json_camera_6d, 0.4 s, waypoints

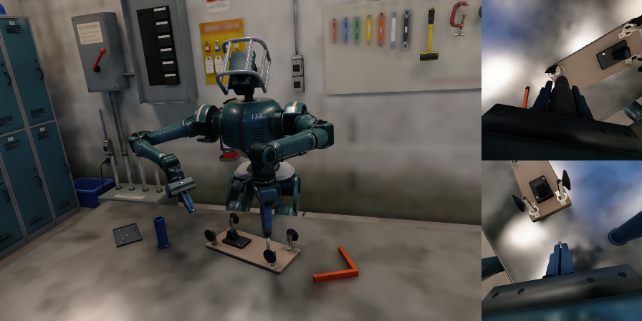R -191 188 1352, 46 86 -20, -77 28 -58, 2. L 77 179 1052, 8 94 32, -17 -30 94, 36. Base. Camera 677, -10 -94 -32
{"right": {"position": [-0.191, 0.188, 1.352], "rotation": [0.445, -0.425, -0.788, -0.766, 0.275, -0.581], "gripper": 0.002}, "left": {"position": [0.077, 0.179, 1.052], "rotation": [-0.982, 0.128, -0.137, -0.170, -0.303, 0.938], "gripper": 0.036}, "base": [0.000, 0.000, 0.000]}

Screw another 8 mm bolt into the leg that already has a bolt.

{"right": {"position": [-0.191, 0.189, 1.352], "rotation": [0.445, -0.425, -0.788, -0.766, 0.275, -0.581], "gripper": 0.000}, "left": {"position": [0.098, 0.178, 1.049], "rotation": [-0.984, 0.010, -0.178, -0.171, -0.334, 0.927], "gripper": 0.000}, "base": [0.000, 0.000, 0.000]}
